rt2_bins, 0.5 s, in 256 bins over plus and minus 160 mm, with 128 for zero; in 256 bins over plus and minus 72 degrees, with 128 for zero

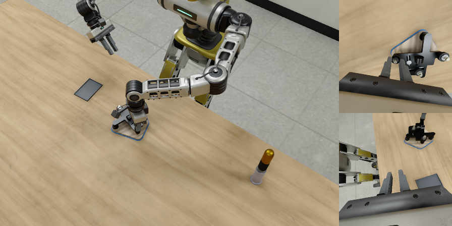R 350 -204 175, 1 62 -78, 100 -1 1, 18. L 543 92 82, 2 2 -100, -53 -85 -3, 21. Base. Camera 1108 647 1228, -49 -34 -80, -60 80 2

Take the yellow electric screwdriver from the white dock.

0 128 128 128 128 128 128 214 124 141 160 127 129 132 127 128 128 128
